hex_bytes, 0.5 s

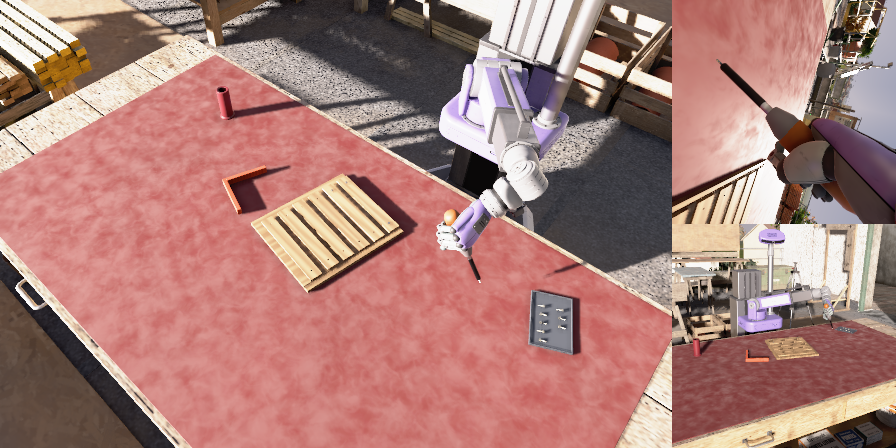R 221 932 726, -74 56 37, -30 21 -93, 0, tips 36 65 102, 19 31 73, 5 29 74, -8 26 69, -20 27 70. Base. Camera 1092, 0 77 63, 100 0 0

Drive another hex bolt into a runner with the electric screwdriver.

4E35F2C6B98D6B675EFFF800800800800800800800800800800800800800800800800800800
